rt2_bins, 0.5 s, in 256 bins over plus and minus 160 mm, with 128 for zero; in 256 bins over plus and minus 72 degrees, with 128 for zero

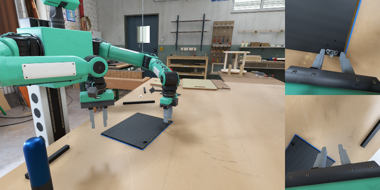R 520 -249 119, 0 0 -100, -71 -71 0, 32. L 669 105 30, 0 0 -100, 11 99 0, 41. Base. Camera 913 -687 391, -43 86 -28, 90 44 0

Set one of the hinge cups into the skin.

0 128 128 128 128 128 128 182 128 128 145 128 128 128 161 128 128 128
